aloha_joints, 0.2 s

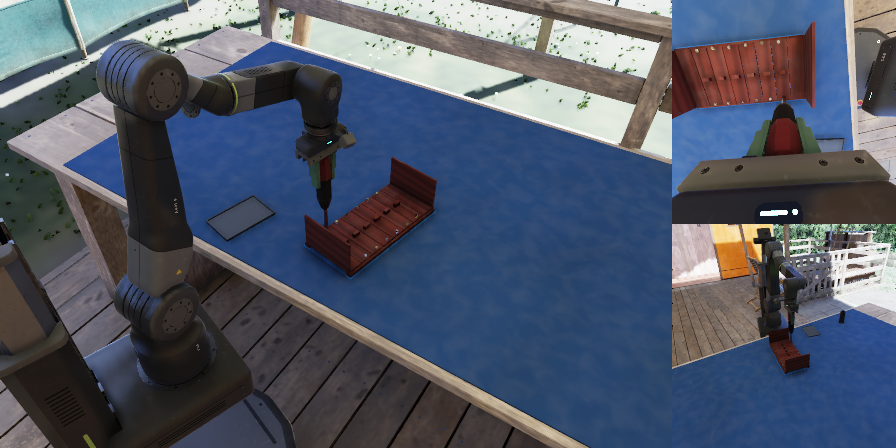R joints -15 20 86 0 74 98, 495 54 178, 1 0 -100, -99 -13 0, 34. Torso joints 303. Base. Camera -75 -755 958, 44 59 -68, 79 -61 -2
[-0.270, 0.342, 1.498, 0.006, 1.295, 1.710, 0.31, 0.303, 0.000, 0.000, 0.000]

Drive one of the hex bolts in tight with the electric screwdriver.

[-0.269, 0.347, 1.503, 0.008, 1.288, 1.712, 0.00, 0.302, 0.000, 0.000, 0.000]
